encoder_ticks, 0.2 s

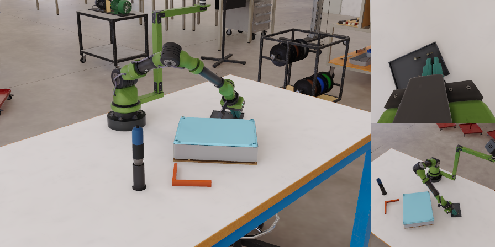R joints 2 59 55 102 -20 29 -75, 300 397 22, -20 61 -77, 95 32 0, 6. Camera 1523 -1155 803, -65 65 -39, 71 71 0
2068,2720,2668,3205,1818,2377,1199,6

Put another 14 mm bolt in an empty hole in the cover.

2075,2696,2683,3207,1823,2398,1202,4
